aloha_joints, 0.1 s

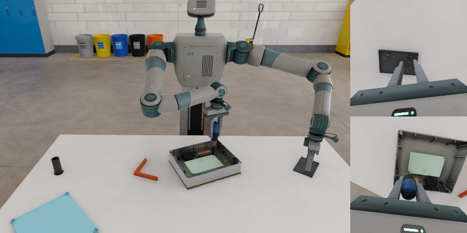R joints 69 6 -89 118 -109 99 88, 384 76 157, 0 0 -100, 40 -92 0, 37. L joints 60 73 -89 94 78 -64 89, 497 554 37, 0 0 -100, 91 -41 0, 34. Torso joints 774. Base. Camera 1604 -110 896, -89 -2 -46, -2 100 -1
[1.052, 1.275, -1.547, 1.638, 1.367, -1.110, 1.550, 0.27, 1.210, 0.097, -1.558, 2.068, -1.908, 1.721, 1.531, 0.29, 0.774, 0.000, 0.000, 0.000]

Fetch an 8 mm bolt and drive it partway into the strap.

[1.052, 1.276, -1.546, 1.638, 1.368, -1.110, 1.550, 0.27, 1.212, 0.097, -1.556, 2.067, -1.904, 1.722, 1.532, 0.00, 0.774, 0.000, 0.000, 0.000]
